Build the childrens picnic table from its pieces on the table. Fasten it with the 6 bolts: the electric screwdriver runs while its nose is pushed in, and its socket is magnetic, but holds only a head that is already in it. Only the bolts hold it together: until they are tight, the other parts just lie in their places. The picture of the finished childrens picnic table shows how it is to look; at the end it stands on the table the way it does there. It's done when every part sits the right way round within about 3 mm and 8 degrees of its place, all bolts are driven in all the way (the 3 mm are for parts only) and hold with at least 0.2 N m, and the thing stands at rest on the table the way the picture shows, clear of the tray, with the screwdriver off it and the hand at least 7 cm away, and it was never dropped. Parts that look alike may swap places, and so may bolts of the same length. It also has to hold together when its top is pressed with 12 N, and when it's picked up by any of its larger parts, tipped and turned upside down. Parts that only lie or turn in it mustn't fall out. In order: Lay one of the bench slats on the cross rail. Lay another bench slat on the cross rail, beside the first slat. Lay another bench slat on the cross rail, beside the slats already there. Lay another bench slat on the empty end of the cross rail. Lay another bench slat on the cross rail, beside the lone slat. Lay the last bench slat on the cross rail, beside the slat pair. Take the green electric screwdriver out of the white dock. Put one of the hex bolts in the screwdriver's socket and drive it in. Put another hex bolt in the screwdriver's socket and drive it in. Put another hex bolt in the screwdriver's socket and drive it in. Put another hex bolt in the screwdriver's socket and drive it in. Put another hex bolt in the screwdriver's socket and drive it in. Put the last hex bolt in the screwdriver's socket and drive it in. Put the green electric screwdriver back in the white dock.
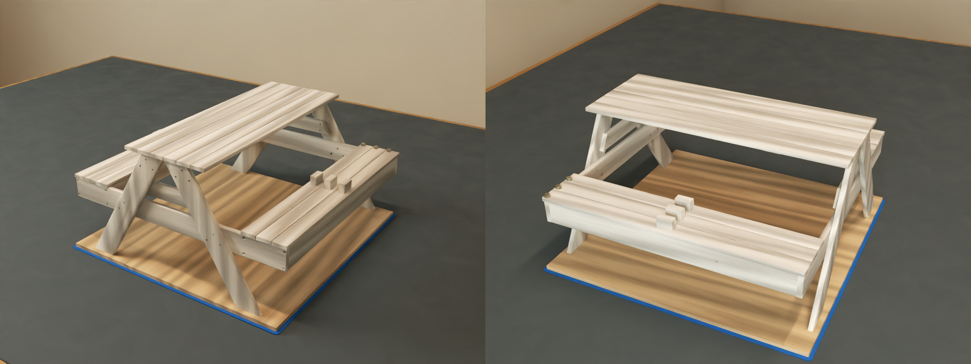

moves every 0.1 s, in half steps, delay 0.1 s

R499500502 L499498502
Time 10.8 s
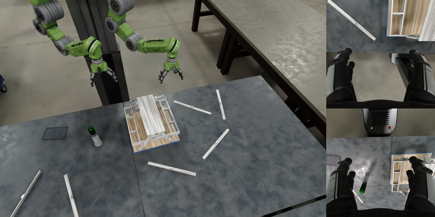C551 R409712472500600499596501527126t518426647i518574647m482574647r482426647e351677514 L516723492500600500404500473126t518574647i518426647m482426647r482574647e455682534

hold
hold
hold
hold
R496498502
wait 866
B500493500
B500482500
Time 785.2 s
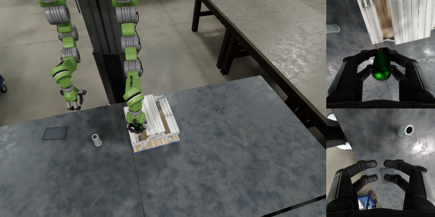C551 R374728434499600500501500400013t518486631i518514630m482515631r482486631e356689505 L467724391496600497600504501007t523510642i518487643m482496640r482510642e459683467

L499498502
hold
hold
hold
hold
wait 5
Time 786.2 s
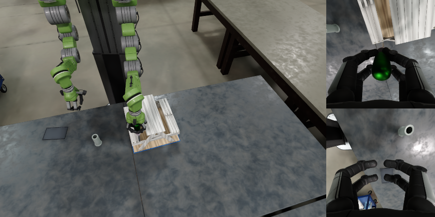C551 R374728433499600500501500400013t518486631i518514630m482515631r482486631e356689505 L467724391496600497600504501007t523510642i518487643m482496640r482510642e459683467

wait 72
R493498502 L496494505
R475500504 L485486506
R452500504e487490508 L467480508
R428502503 L443480510
R410504503 L422488514
R398508506 L408498519
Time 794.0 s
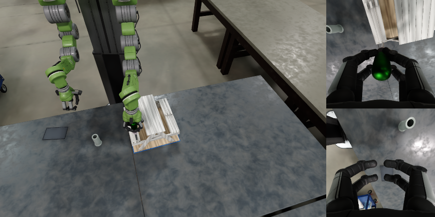C551 R365728433499600500501500400013t518486631i518514630m482515631r482486631e354687507 L461722392496600497600504501007t523510642i518487643m482496640r482510642e456681468

R395502504 L402498517
R396502505 L402496517
R398504506 L404496515
R396504505e475490494 L405496517
R394504505 L406496519e459500504
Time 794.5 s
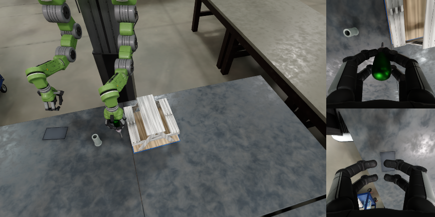C551 R339730434500600500501500400013t518486631i518514630m482515631r482486631e348688508 L437722396496600497600504501007t523510642i518487643m482496640r482510642e445683472

R392502504 L403494520
R395502504 L402496521502500501500
R400498503 L401494519
R411500506 L404498518
R426498505 L411502519
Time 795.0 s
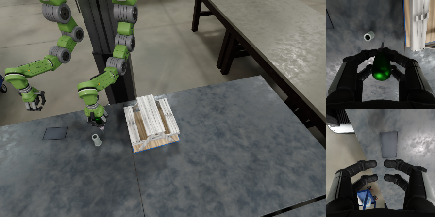C551 R312731434500600501501501400013t518486631i518514630m482515631r482486631e340686504 L412722400496600497600504501007t523510642i518487643m482496640r482510642e434682473

R448500503 L423506520
R473498502 L449516514
L474522508
L494516505
L500504503
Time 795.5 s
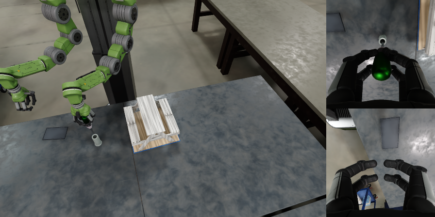C551 R300732435500600500501500400013t518486631i518514630m482515631r482486631e335685502 L394725403496600498600504501007t523511642i518487643m482496640r482510642e426682474

hold
hold
hold
hold
hold
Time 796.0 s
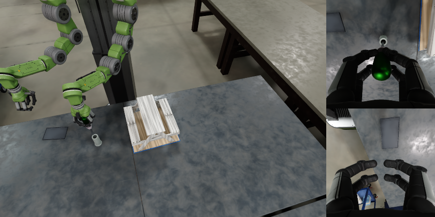C551 R300731434499600500501500400013t518486631i518514630m482515631r482486631e335685502 L394726403496600497600504501007t523511642i518487643m482496640r482510642e426682474

hold
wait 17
L503498502
L506512499
L507530498
L507544500499500502500
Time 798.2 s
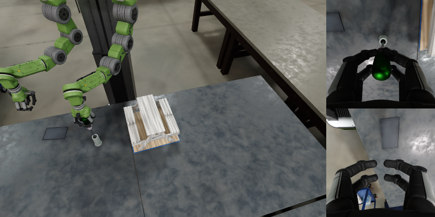C551 R300731434499600500501500400013t518486631i518514630m482515631r482486631e335685502 L395728402496600498600504501007t523511642i518487643m482496640r482510642e426683474

L504550501
L504552501
L504550501
L504548501
L503548502
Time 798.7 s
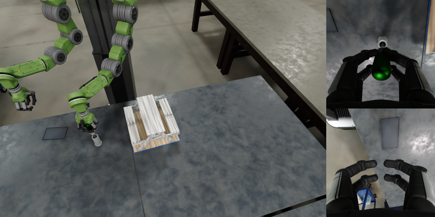C551 R300731434499600500501500400013t518486631i518514630m482515631r482486631e335685502 L395742402495600497600505501007t523511642i518487643m482496640r482509642e427687475

L502538504
L502526504
L502510504
hold
hold
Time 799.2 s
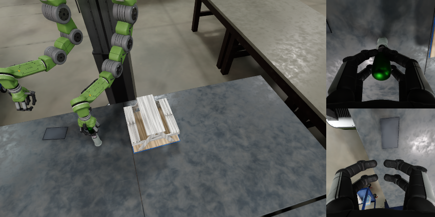C551 R300731434499600500501500400013t518486631i518514630m482515631r482486631e335685502 L395750402495600497600505501007t523511642i518487643m482496640r482509642e427689476

hold
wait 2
L503500502
L503502502
L503504502
L503502502
